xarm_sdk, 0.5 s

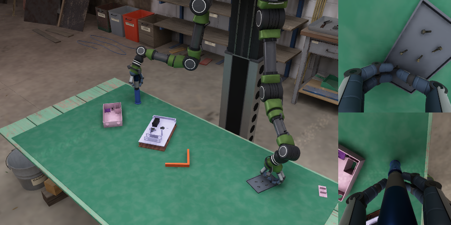R 323 -572 146, 0 0 -100, -100 0 0, 26, tips 0 -21 144, 12 22 146, -12 22 146. L 395 524 5, -7 9 -99, 10 -99 -10, 5, tips 0 12 130, 12 -11 131, -12 -10 131. Base. Camera 1633 965 1231, -61 -57 -55, -68 73 -1
right.set_servo_cartesian([322.7, -571.6, 145.7, -179.7, 0.2, -90.0])
right.set_gripper_position(177)
right.move_thumb(0.0, -21.5, 144.2)
right.move_index(11.5, 22.3, 146.2)
right.move_middle(-11.5, 21.6, 145.8)
left.set_servo_cartesian([395.4, 523.8, 5.4, -174.5, 3.5, 5.9])
left.set_gripper_position(35)
left.move_thumb(0.0, 11.6, 130.0)
left.move_index(11.5, -11.0, 130.8)
left.move_middle(-11.5, -10.4, 130.7)
base.move(0.0, 0.0, 0.0)

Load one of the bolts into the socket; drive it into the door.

right.set_servo_cartesian([323.3, -571.5, 146.2, -179.7, 0.0, -89.9])
right.set_gripper_position(78)
right.move_thumb(0.0, -4.2, 137.0)
right.move_index(11.5, 4.5, 140.2)
right.move_middle(-11.5, 5.8, 140.6)
left.set_servo_cartesian([395.2, 524.8, 2.7, -174.2, 3.8, 6.0])
left.set_gripper_position(0)
left.move_thumb(0.0, 0.5, 125.8)
left.move_index(11.5, -2.6, 127.8)
left.move_middle(-11.5, -2.0, 127.7)
base.move(0.1, -0.1, 0.0)
